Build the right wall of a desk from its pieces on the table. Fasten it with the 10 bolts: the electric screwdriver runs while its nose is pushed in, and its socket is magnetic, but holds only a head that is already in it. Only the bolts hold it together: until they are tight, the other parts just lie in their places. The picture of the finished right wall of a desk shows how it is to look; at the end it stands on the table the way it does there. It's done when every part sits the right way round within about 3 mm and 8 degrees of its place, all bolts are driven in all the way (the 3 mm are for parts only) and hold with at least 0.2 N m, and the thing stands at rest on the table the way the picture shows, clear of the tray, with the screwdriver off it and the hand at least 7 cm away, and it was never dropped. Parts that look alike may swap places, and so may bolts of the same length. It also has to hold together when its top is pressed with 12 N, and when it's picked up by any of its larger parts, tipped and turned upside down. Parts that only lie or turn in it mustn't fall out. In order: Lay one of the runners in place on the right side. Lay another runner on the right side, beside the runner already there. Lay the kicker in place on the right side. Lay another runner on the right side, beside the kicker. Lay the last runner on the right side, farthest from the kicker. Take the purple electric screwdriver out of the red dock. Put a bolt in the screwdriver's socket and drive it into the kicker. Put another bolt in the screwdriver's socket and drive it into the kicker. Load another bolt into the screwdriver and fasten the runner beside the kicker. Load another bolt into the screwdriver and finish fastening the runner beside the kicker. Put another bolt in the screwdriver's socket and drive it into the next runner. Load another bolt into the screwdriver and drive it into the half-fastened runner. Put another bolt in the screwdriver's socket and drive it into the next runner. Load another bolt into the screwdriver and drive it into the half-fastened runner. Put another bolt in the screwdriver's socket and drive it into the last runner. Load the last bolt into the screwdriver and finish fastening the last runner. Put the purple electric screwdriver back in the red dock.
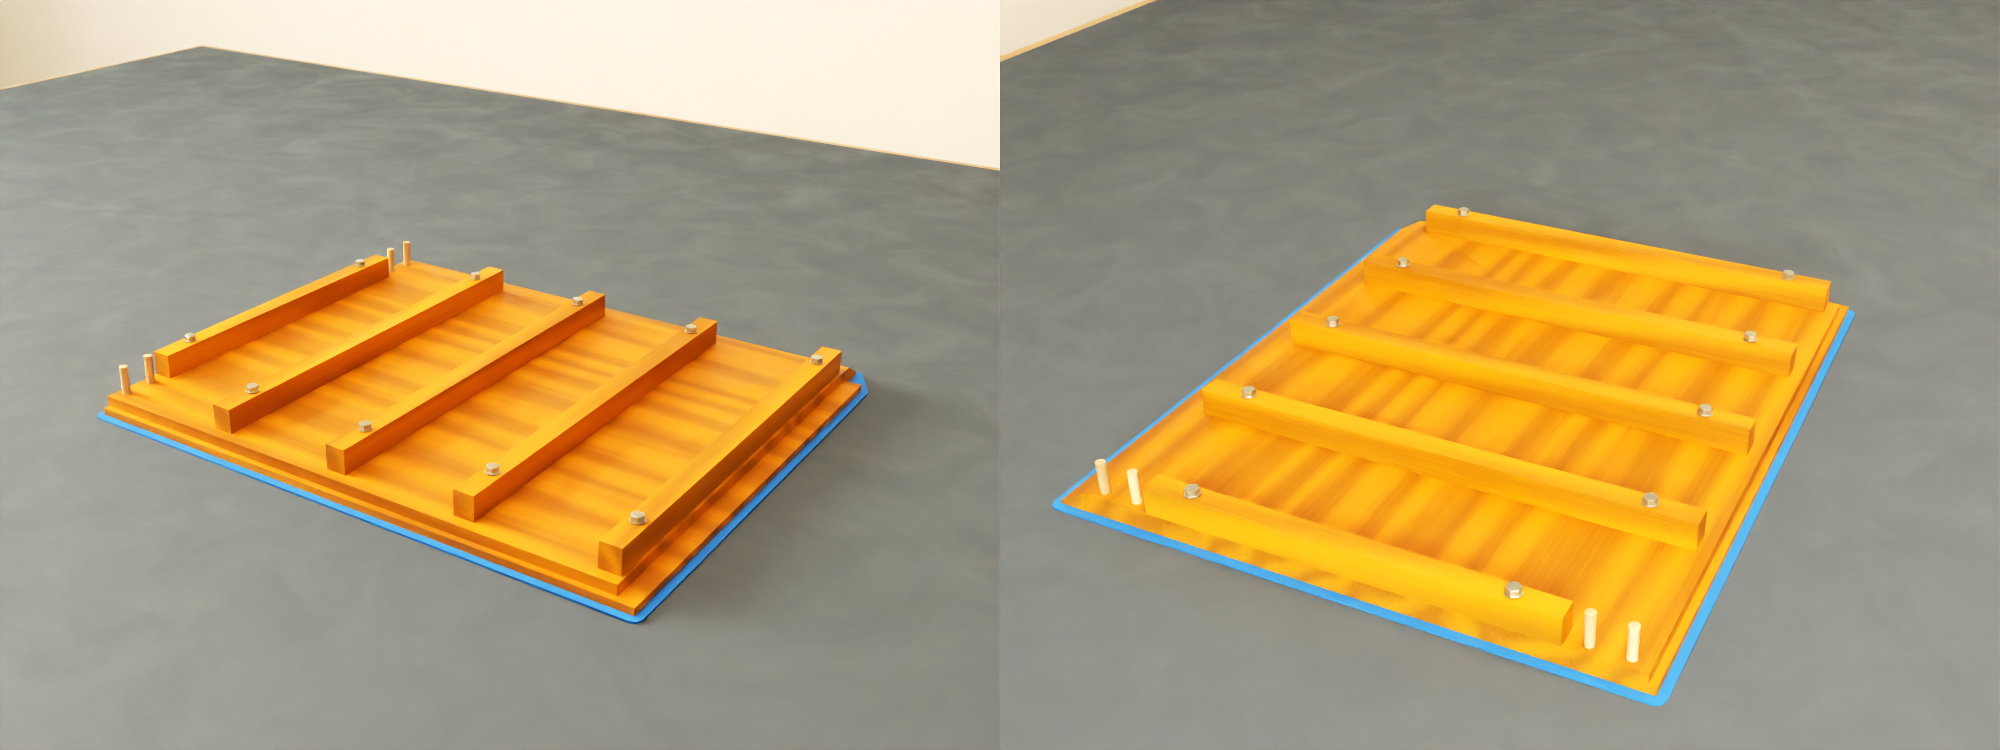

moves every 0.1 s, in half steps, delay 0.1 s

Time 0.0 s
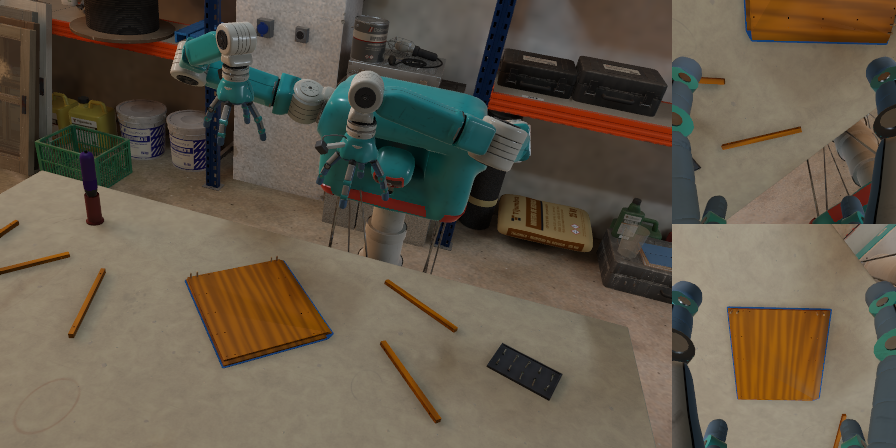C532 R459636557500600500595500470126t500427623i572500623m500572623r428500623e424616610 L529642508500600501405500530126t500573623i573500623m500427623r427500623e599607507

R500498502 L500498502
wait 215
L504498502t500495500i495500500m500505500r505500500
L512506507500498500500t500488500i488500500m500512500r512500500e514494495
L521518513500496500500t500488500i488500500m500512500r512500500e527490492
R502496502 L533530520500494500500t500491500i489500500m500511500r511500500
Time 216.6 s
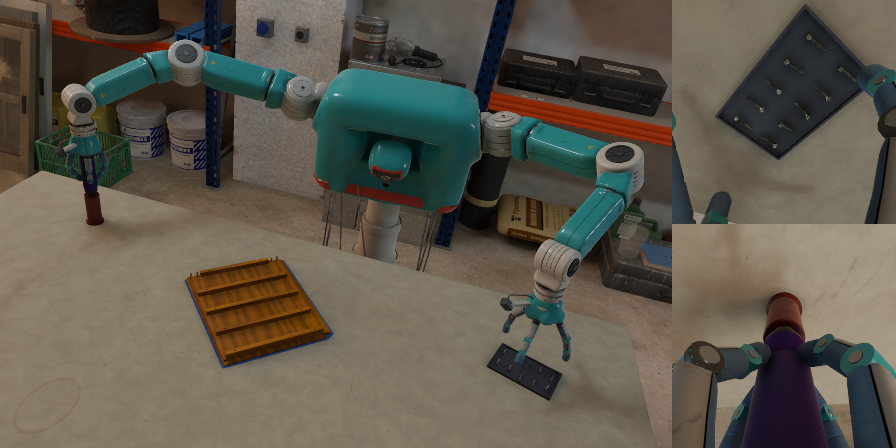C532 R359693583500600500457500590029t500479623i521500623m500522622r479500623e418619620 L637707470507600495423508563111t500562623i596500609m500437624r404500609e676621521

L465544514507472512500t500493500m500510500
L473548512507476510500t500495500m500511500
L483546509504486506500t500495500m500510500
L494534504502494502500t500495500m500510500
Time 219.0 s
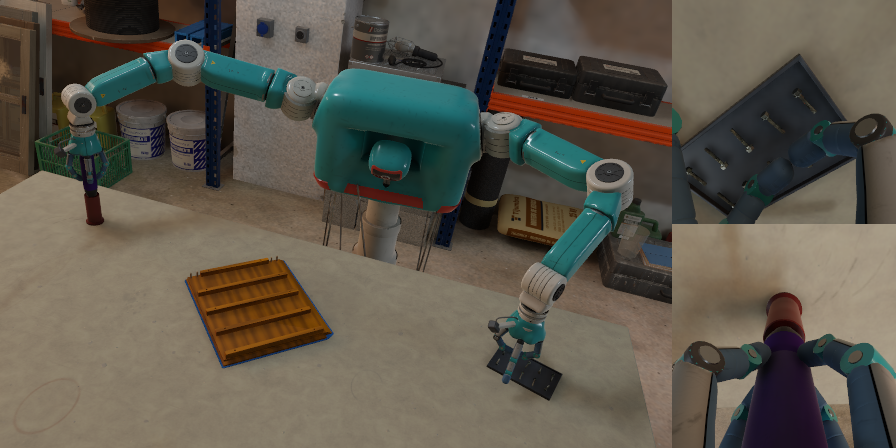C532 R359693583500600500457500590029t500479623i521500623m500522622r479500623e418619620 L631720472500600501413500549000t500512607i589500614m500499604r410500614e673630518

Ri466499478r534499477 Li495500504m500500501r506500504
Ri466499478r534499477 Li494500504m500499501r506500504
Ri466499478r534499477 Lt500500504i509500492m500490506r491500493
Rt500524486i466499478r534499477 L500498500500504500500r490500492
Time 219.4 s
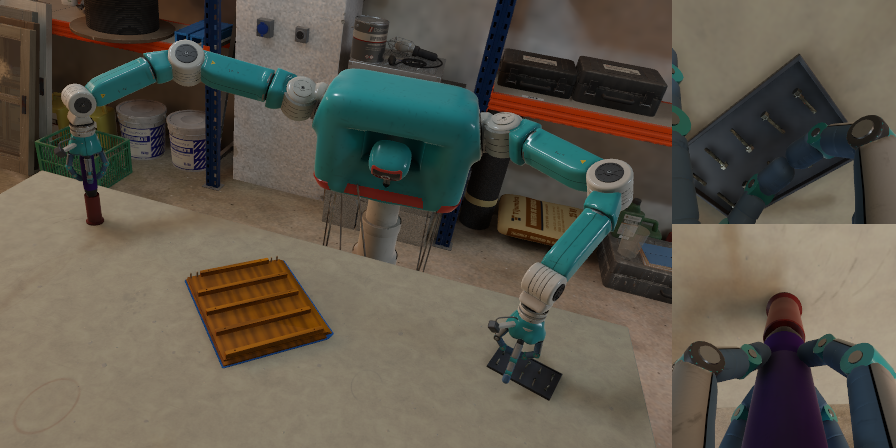C532 R359693583500600500457500590029t500479623i521500623m500522622r479500623e418619620 L631720472500600501413500549001t500511608i586500617m500496606r414500616e673630518

Ri466499478r534499477 L498504498500508500500r491500493
Ri466499478r534499477 L496512498500516500500i505500496r495500496
Ri466499478r534499477 L496518496498526500500
Ri466499478r534499477 L496520494498530500500
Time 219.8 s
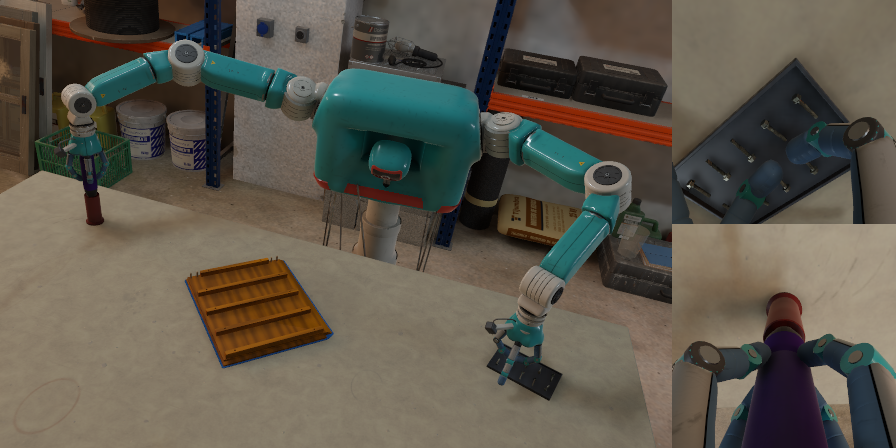C532 R359693583500600500457500590029t500479623i521500623m500522622r479500623e418619620 L630723471500600500419500559009t500511611i596500608m500489611r404500609e672632517

Ri466499478r534499477 L496518498500524500500
Ri466499478r534499477 L498514498500514500500
Ri467499478r534499477 L500510498
Ri467499478r534499477 L500506500
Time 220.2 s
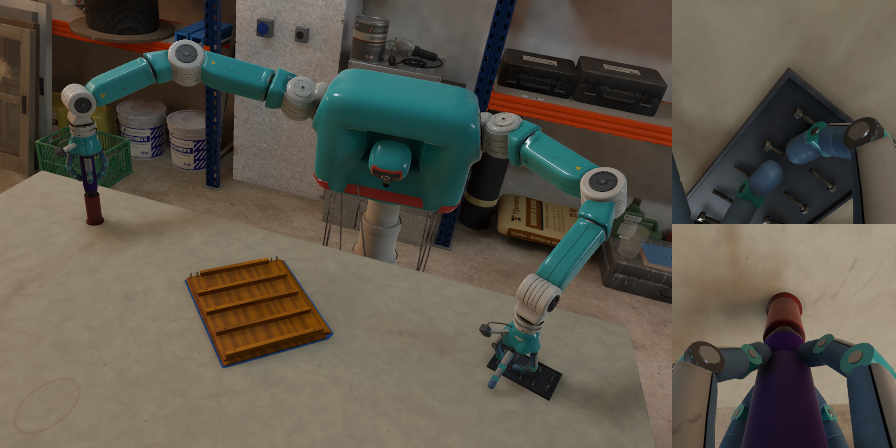C532 R359693583500600500457500590029t500479623i521500623m500522622r479500623e418619620 L630728470501600500427500569009t500511611i596500608m500489611r404500608e670635516

Ri467499478r534499477 L502504502
Ri467499478r534499477
Ri467499478r534499477 Lm500500501
Ri467499478r534499477
Ri467499478r534499477
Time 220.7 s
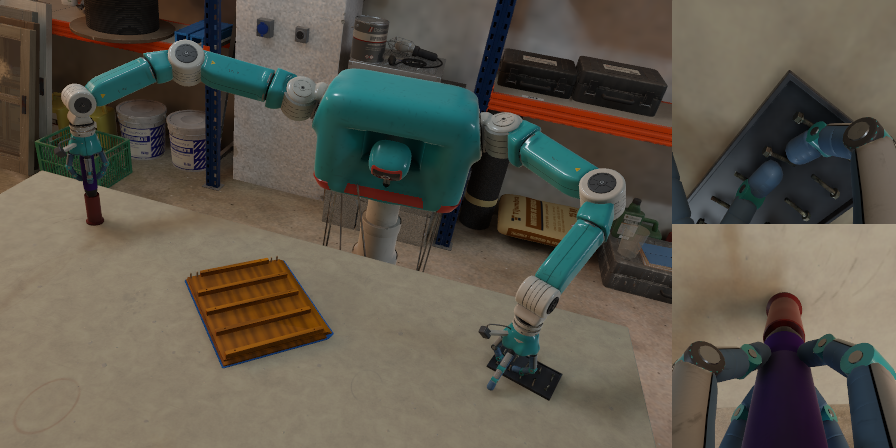C532 R359693583500600500457500590029t500479623i521500623m500522622r479500623e418619620 L630728470500600500427500568009t500511611i596500608m500489611r404500608e670635516

Ri467499478r534499477
Ri467499478r534499477
Ri467499478r534499477 Lm500499501
Ri467499478r534499477 L502502502t500498500m500501501
Ri467499478r534499477 Lt500495500m500505500
Ri467499478m500467478r534499477
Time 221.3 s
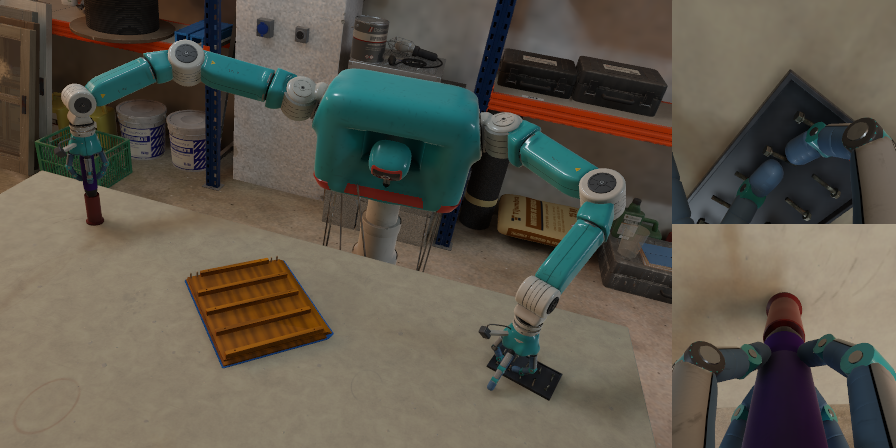C532 R359693583500600500457500590029t500479623i521500623m500522622r479500623e418619620 L630728470501600500427500568005t500509611i596500608m500491611r404500608e670635516

Ri467499478r534499477 Lt500495500m500505500
Ri467499478r534499477 Lt500496501m500504501
Ri467499478r534499477 Lt500500499i499500501m500502499
Ri467499478r534499477 Lt500498498i496500504m500504496r502500502
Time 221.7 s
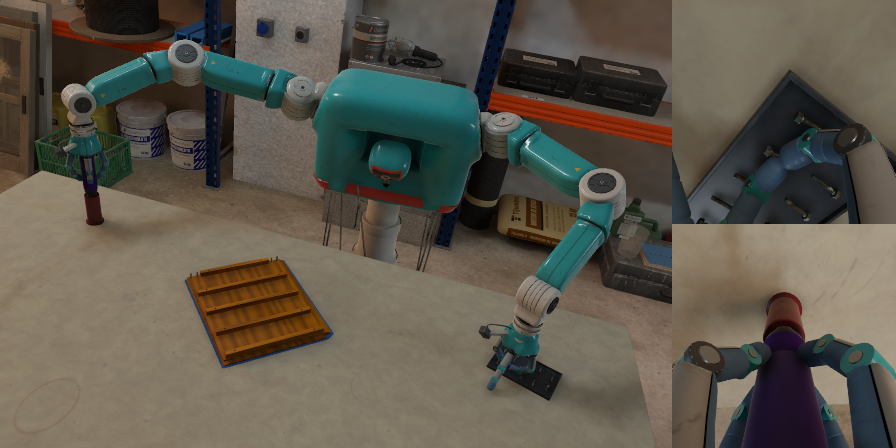C532 R359693584500600500457500590029t500479623i521500623m500522622r479500623e418619620 L630728470500600500427500568000t500506611i596500609m500494611r404500608e670635516

Ri467499478r534499477 Lt500498497i495500504r504500504
Ri467499478r534499477 L500500502t500496498i495500504m500505497r505500504
Ri467499478r534499477 Li495500504r505500504
Ri467499478r534499477 Li495500504r504500503
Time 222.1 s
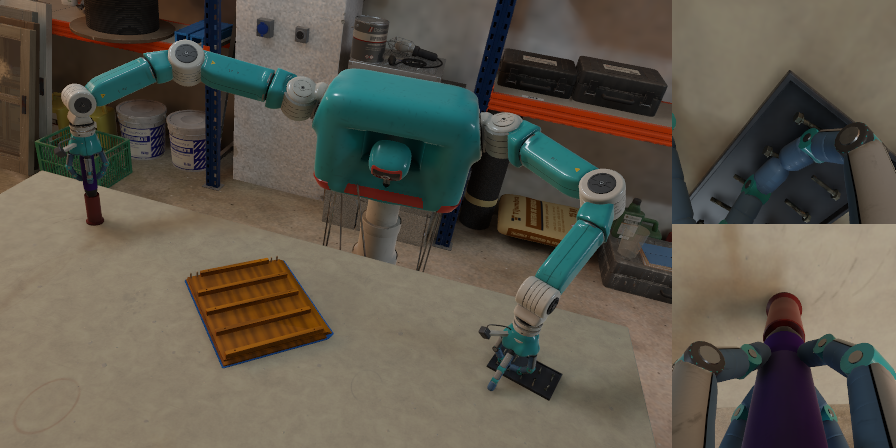C532 R359693584500600500457500590029t500479623i521500623m500522622r479500623e418619620 L630728470500600500427500568000t500506610i591500613m500494610r409500613e670635516

Ri467499478r534499477 Lr504500503
Ri467499478r534499477 Li498500502r504500503
Ri467499478r534499477 Li499500501
Ri467499478r534499477
Ri467499478r534499477 L500494502
Ri467499478r534499477 L500486502r502500501
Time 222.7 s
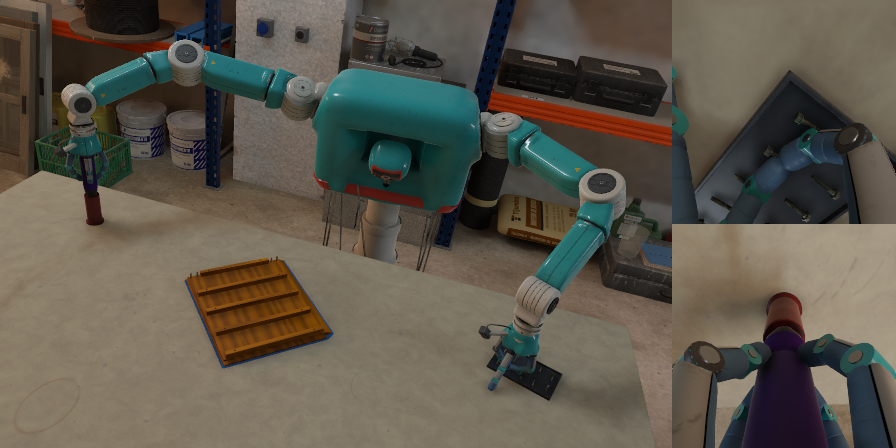C532 R359693584500600500457500590029t500479623i521500623m500522622r479500623e418619620 L630728470500600500427500568000t500506611i589500614m500494610r411500615e670635516

Ri467499479r534499477 L498470502500502502500m500506496r502500501
Ri467499479r534499477 L492454505t500496497i499500501m500507495r503500502
Ri467499479r534499477 L475442518500504506500i498500501r505500503e510462507
Ri467499479r534499477 L460434530498508508500i497500502r506500503
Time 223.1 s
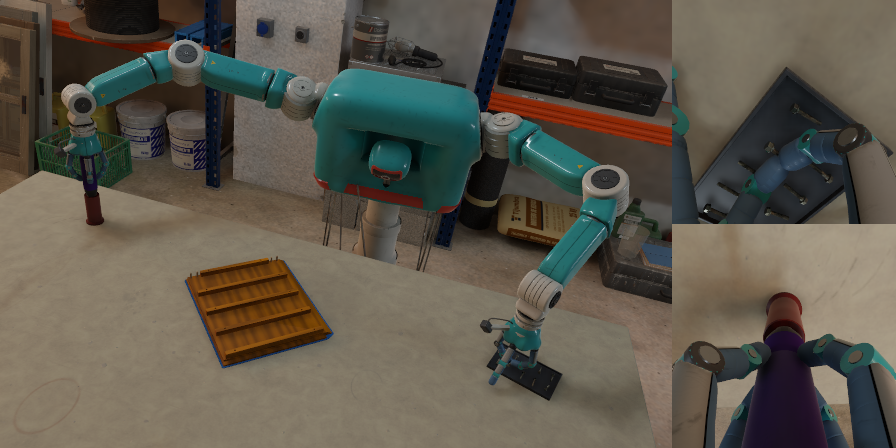C532 R359693583500600500457500590029t500479623i521500623m500522622r479500623e418619620 L629722471499600500428499569000t500505611i588500615m500494611r414500617e672630517

Ri467499479r534499477 L449434539497510512500r505500503
Ri467499479r534499477 L445442545497510512500i496500503r505500503
Ri467499479r534499477 L443446545497512514500r505500502
Ri467498479r534499477 L443452545495512514500i498500501r503500501
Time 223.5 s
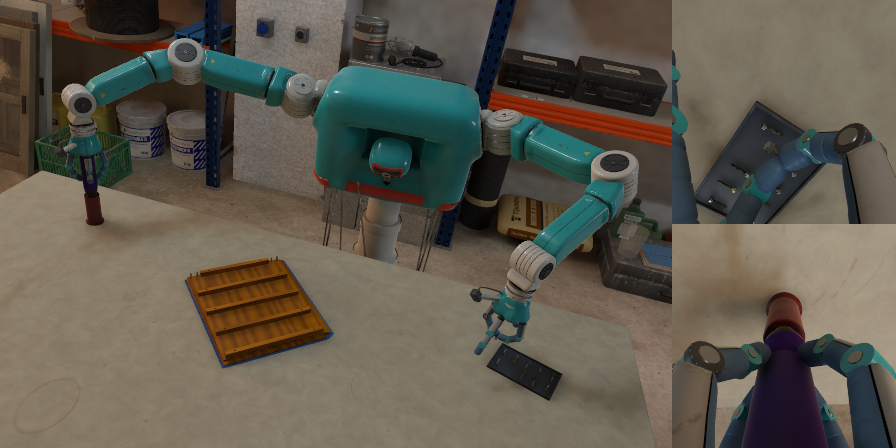C532 R359693583500600500457500590029t500479623i521500623m500522622r479500623e418618619 L617709479491600498434495575000t500505611i585500618m500494611r421500620e675623520

Ri467498479r534499477 L439458548495512514500i501500500r502500501
Ri467498479r534498477 L431460554495514516500r501500501
Ri467498479r534498477 L422466559495516518500m500508495e490488497
Ri467498479r534498477 L416470565493516520500i501500500
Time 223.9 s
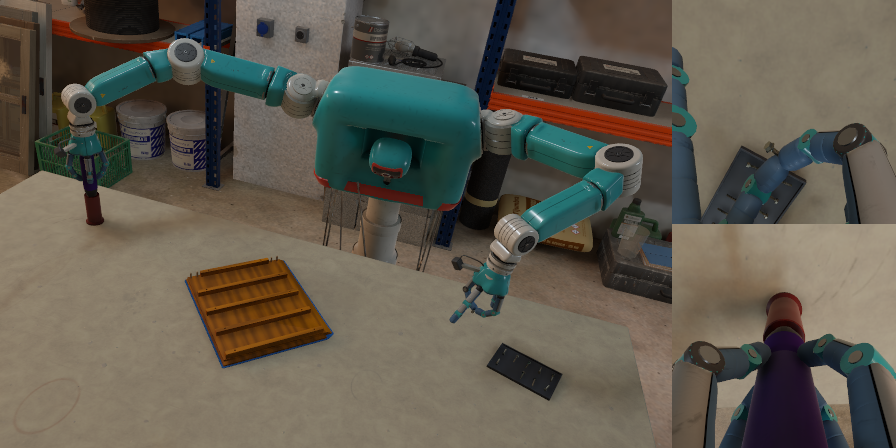C532 R359692583500600500457500590029t500479623i521500623m500522622r479500623e418619620 L603700490479598496442491581000t500505611i583500618m500494611r424500622e674620520

Ri467498479r534498477 L416476569493516520500i498500501
Ri467498478r534498477 L414478567491518519500i499500501
Ri467498479r534498477 L416488567491518519500i501500499m500507494
Ri467498479r534498477 L416490565489516519500i503500498
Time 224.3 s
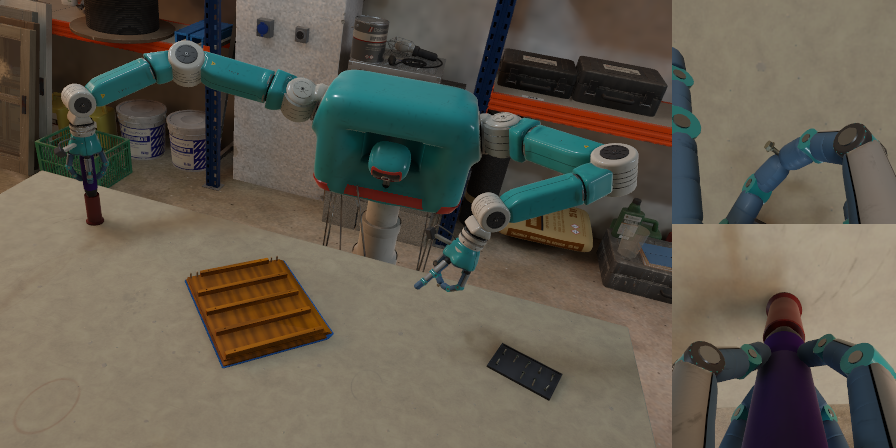C532 R359693583500600500457500590029t500479623i521500623m500522622r479500623e418620620 L584696504465593493455490589000t500505611i581500620m500495611r424500622e669621516

Ri467498479r534498477 L414492563489516519500e450520473
Ri467498478r534498477e500494500 L414496565489516519500
Ri467498478r534498477 L420504561489514517500
Ri467498478m500467477r534498477 L426510556489512515500
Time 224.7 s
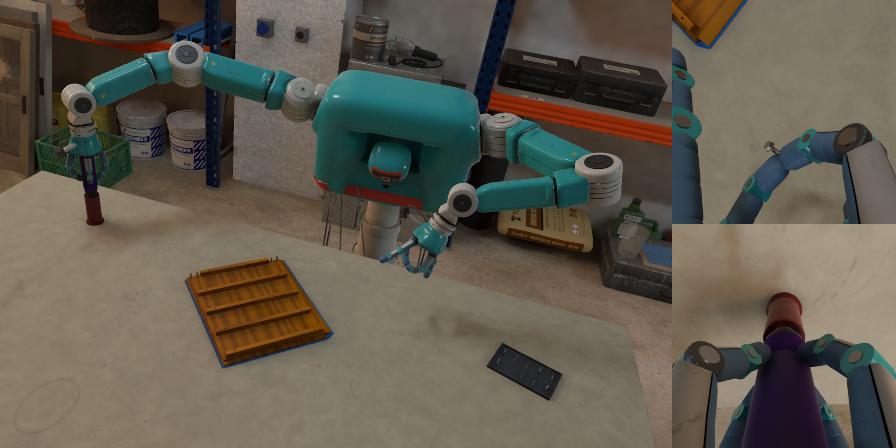C532 R359692583500600500457500590029t500479623i521500623m500522622r479500623e418619620 L564695518451587490467492594000t500505611i582500620m500495611r424500622e656627510

Ri467498479r534498477 L439518550491512513500
Ri467498479r534498477 L443520545491510513500
Ri467498479r534498477 L443530545489510513500
Ri467498479r534498477 L439536544489510513500
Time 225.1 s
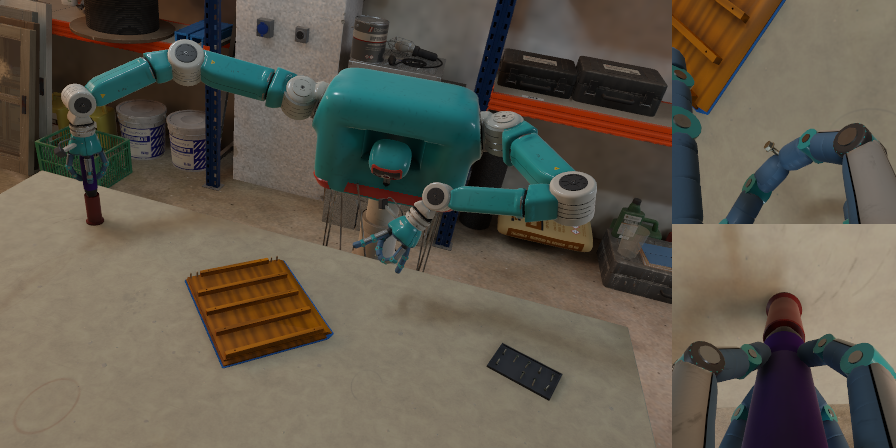C532 R359693583500600500457500590029t500479623i521500623m500522622r479500623e418619620 L550700528442581489475496597000t500505611i582500620m500495611r424500622e645641508

Ri467498479r534498477 L452530537491508511500
Ri467498479r534498477 L470520524494504508500
Ri467498479r534498477 L487508513
Ri467498479r534498477
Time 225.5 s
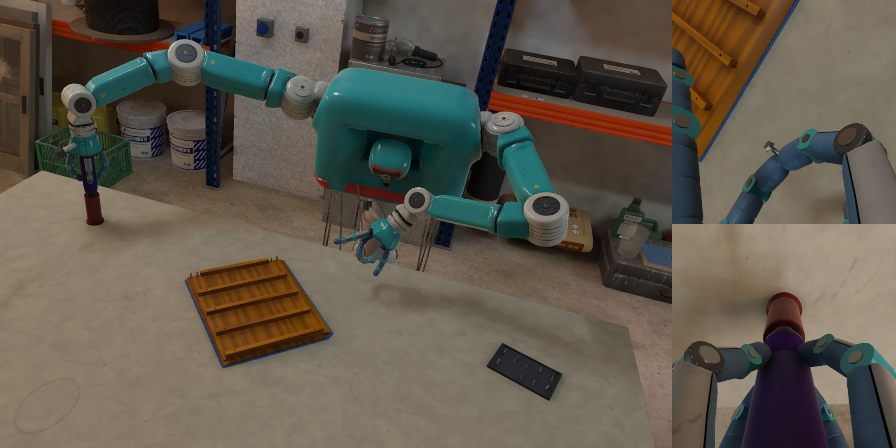C532 R359693583500600500457500590029t500479623i521500623m500522622r479500623e418619620 L541706534436576487480500598000t500505611i582500619m500495611r424500622e638651509

Ri467498479r534498477
Ri467498479r534498477
Ri467498479r534498477
Ri467498479r534498477
Ri467498479r534498477
Ri467498479r534498477
Ri467498479r534498477
Ri467498479r534498477
Ri467498479r534498477
Ri467498479r534498477
Ri467498479r534498477
Ri467498479r534498477
Ri467498479r534498477
Ri467498479r534498477
Ri467498479r534498477
Ri467498479r534498477 Lm500508494
R500488502i467498479r534498477
R500476500i467498479r534498477
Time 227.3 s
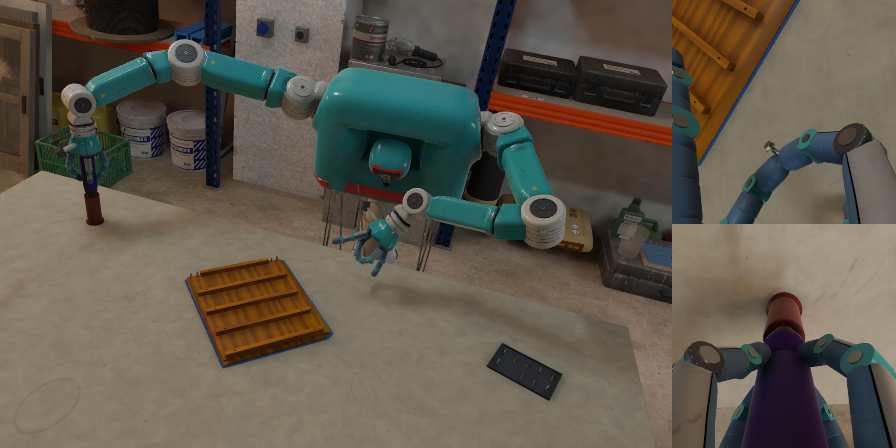C532 R359692583500600500457500590029t500479623i521500623m500522622r479500623e418619620 L541706535436576487480500598000t500505611i582500619m500495611r424500622e638651509

R500452500i467498479r534498477
R500428500i467498479r534498477
R500416500i467498479r534498477
R500416502i467498479r534498477
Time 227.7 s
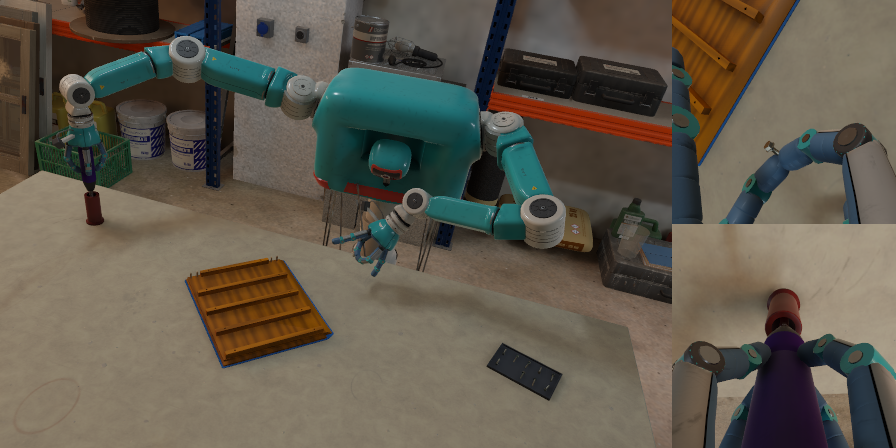C532 R359682583500600500457500590029t500479623i521500623m500522622r479500623e419615621 L541706535436576487480500598000t500505611i583500619m500495611r424500622e638651509

R502418500i467498479r534498477
R510424497500500498500i467498479r534498477
R533448484502502494500i467498479r534498477
R556476471507504490500i467497479r534498477
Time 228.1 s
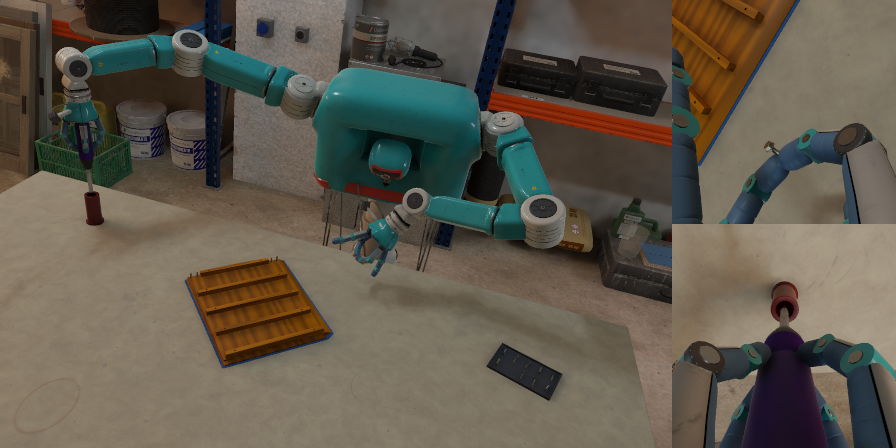C532 R360666583501600501458500591029t500479623i521500623m500522622r479500623e420612623 L541706535436576487480500598000t500505611i583500619m500495611r424500622e638651509

R575494457509504487500i467497479r534498477
R585500449511506485500i467497479r534498477
R591504448511506483500i467497479r534498477
R593506452511506483500i467497479r534497477
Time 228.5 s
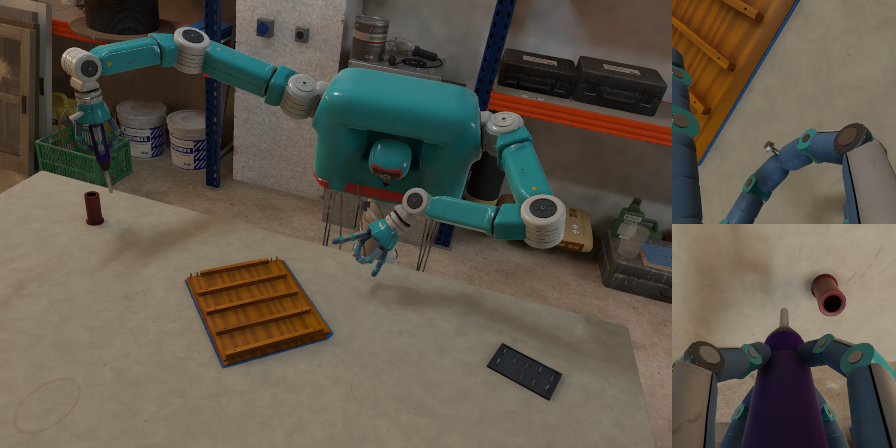C532 R377666573511599508461497592029t500479623i521500623m500522622r479500623e420612622 L541706535436576487480500598000t500505611i583500619m500495611r424500622e638651509

R591508456511506485500i467497479r534497477
R591508456511506485500i467497479r534497477
R589506453511506483500i467497479r534497477
R587502449511506483500i467497479r534497477e498504462
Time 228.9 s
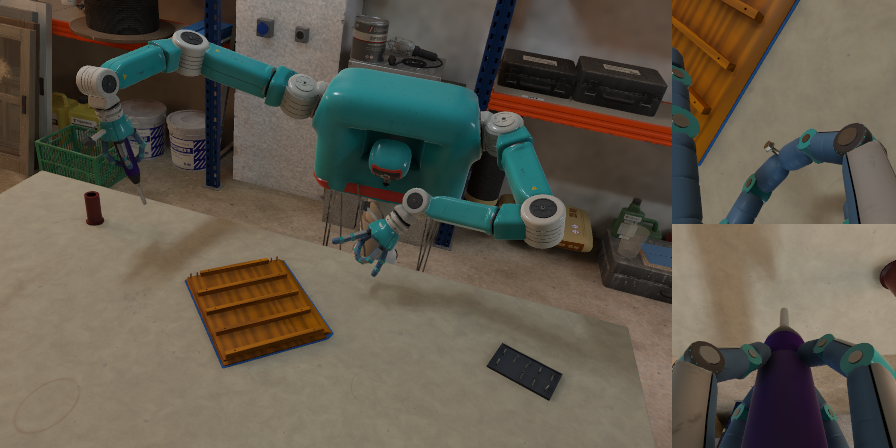C532 R397669563523596515465494593029t500479623i521500623m500522622r479500623e420613618 L541706535436576487480500598000t500505611i583500619m500495611r424500622e638651509

R587502447511504485500i467497479r534497477 Lm500508493
R587502447511504485500i467497479r534497477
R589504451513506485500i467497479r534497477
R591504454513506485500i467497479r534497477
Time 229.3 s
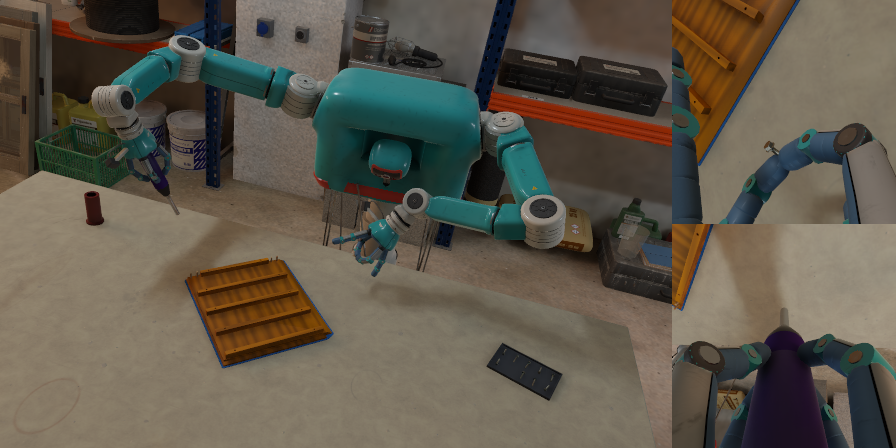C532 R416671552535591523467489594029t500479623i521500623m500521622r479500623e419615607 L541706535436576487480500598000t500505611i583500619m500495611r424500622e638651509

R593504454511504485500i467497479r534497477e505510448
R591504454511504485500i467497479r534497477
R591506452513506485500i467497479r534497477
R591506450513506485500i467497479r534497477
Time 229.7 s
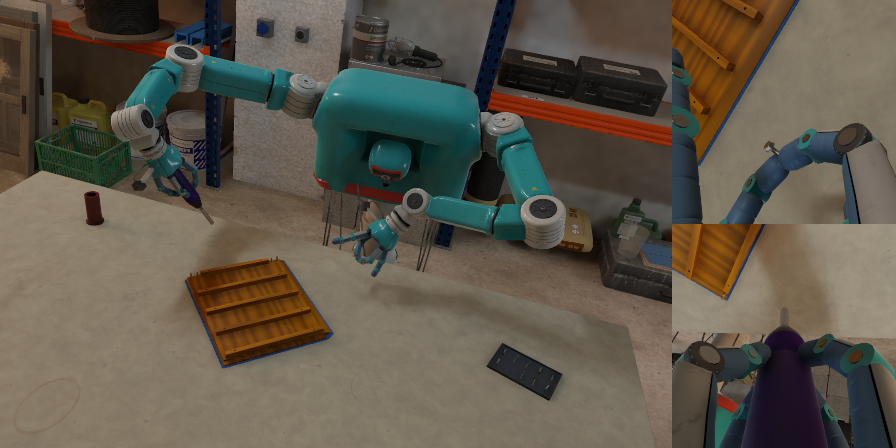C532 R437673542545584530469484594029t500479623i521500623m500521622r479500623e421618596 L541707535436576487480500598000t500505611i583500619m500495611r424500622e638651508

R589506451513504485500i467497479r534497477
R589506451513504485500i467497479r534497477
R589506453513504485500i467497479r534497477e524518435
R591504456513504487500i467497479r534497477
